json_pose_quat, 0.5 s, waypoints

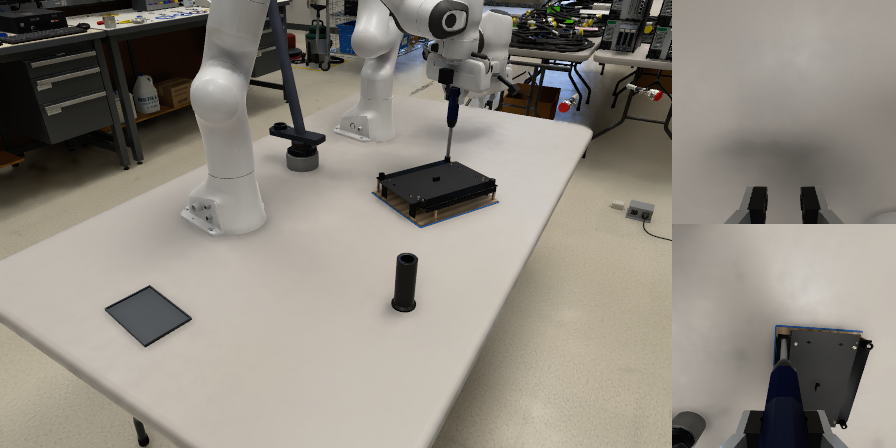R 406 159 996, 0 0 -100, 92 -40 0, 29. L 401 501 891, 0 1 -100, -34 -94 -1, 24. Camera 842 -1113 1375, -47 72 -51, 84 54 -1
{"right": {"position": [0.406, 0.159, 0.996], "rotation": [0.001, 0.837, 0.547, 0.002], "gripper": 0.029}, "left": {"position": [0.401, 0.501, 0.891], "rotation": [0.003, -0.985, 0.173, -0.001], "gripper": 0.024}}

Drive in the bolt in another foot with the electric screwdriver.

{"right": {"position": [0.406, 0.159, 0.993], "rotation": [-0.001, 0.837, 0.547, 0.000], "gripper": 0.000}}
